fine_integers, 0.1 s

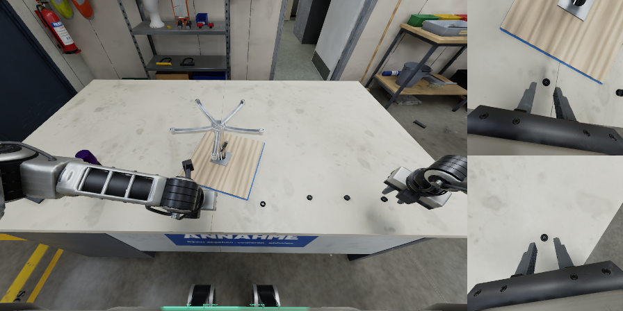R 365 -512 54, 22 -25 -94, -75 -66 0, 34. L 342 99 51, 35 -2 -94, -6 -100 0, 34. Base. Head 0 50. Camera 117 0 548, 64 0 -77, 0 -100 0
36500,-51154,5395,27047,-12141,4651,3360,34174,9913,5117,30786,-916,5540,3412,0,0,0,15,8727

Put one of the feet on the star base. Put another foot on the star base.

36496,-51067,4999,27037,-12127,4678,3360,34164,9915,5115,30786,-917,5540,3412,-9,-1,-3,14,8716
